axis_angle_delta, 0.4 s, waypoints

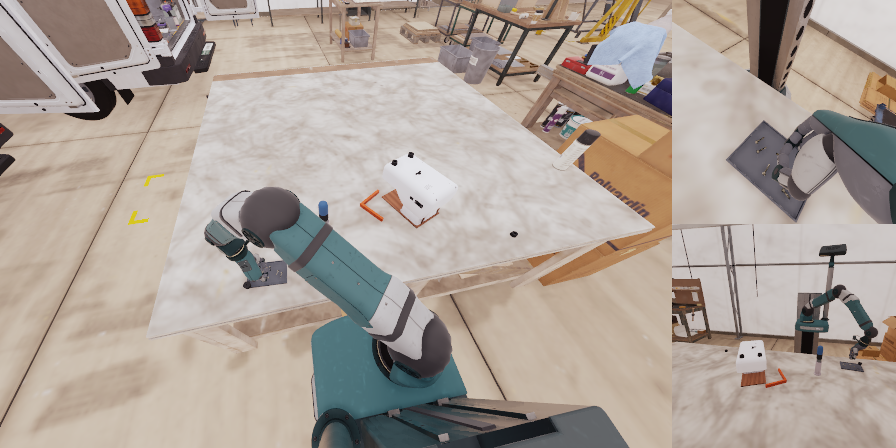R 406 353 54, 43 -22 -87, -90 -10 -42, 0, tips 18 41 106, 19 54 108, 7 45 63. Base. Camera 12 161 801, 59 -10 -80, -17 -99 0

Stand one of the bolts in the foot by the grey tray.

position: -0.2 0.5 0.5; rotation: 0.23 -0.48 -0.85 17.1; thumb: 0.1 0.4 -0.2; index: 0.0 -0.3 -0.2; middle: 0.0 0.0 0.0
base: 0.0 0.0 0.0
